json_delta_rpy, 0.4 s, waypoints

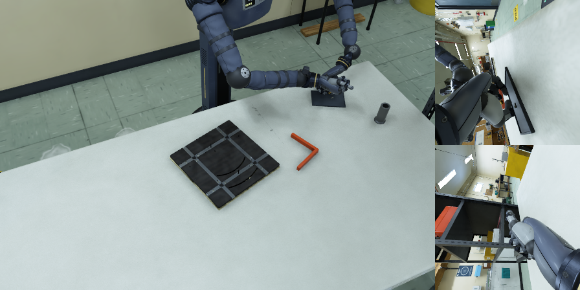R 562 164 201, 34 87 36, 92 -22 -34, 0, tips 54 100 78, 22 35 62, 6 30 59, -11 27 54, -27 39 71. L 468 174 18, 62 -52 -59, 64 77 0, 3, tips 17 -34 106, 18 -60 108, 6 -43 73, -10 -41 64, -21 -39 59. Base. Camera 1246 -1119 1369, -49 41 -77, 64 77 0

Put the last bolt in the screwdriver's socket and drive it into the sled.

{"right": {"position": {"x": 1.9, "y": -1.1, "z": 2.7}, "rotation": {"roll": -0.1, "pitch": -0.1, "yaw": 0.2}, "thumb": {"thumb_x": 1.0, "thumb_y": -0.1, "thumb_z": 0.5}, "index": {"index_x": -0.2, "index_y": 1.0, "index_z": -1.0}, "middle": {"middle_x": -0.2, "middle_y": 2.3, "middle_z": 0.4}, "ring": {"ring_x": 0.4, "ring_y": 2.2, "ring_z": -1.9}, "little": {"little_x": -0.3, "little_y": 0.7, "little_z": -2.7}}, "left": {"position": {"x": -0.1, "y": 0.3, "z": 0.1}, "rotation": {"roll": 0.1, "pitch": 0.0, "yaw": 0.0}, "thumb": {"thumb_x": 0.0, "thumb_y": -1.0, "thumb_z": -1.0}, "index": {"index_x": 0.0, "index_y": 1.1, "index_z": -1.0}, "middle": {"middle_x": 0.0, "middle_y": -1.0, "middle_z": 2.0}, "ring": {"ring_x": 0.0, "ring_y": 0.0, "ring_z": 1.4}, "little": {"little_x": 0.1, "little_y": 0.0, "little_z": 0.2}}}
